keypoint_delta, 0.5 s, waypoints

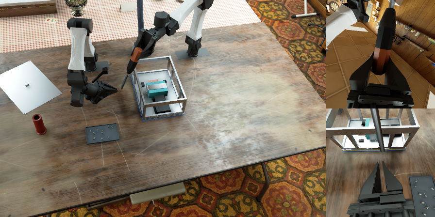R -123 1197 1061, 78 59 20, 34 -15 -93, 11. L -31 1014 1107, -53 -8 -84, 83 15 -54, 34. Camera 2071, 7 78 63, 100 -9 0

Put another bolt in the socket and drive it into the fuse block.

R496502464466530503477525509 L530444485519533496529543476
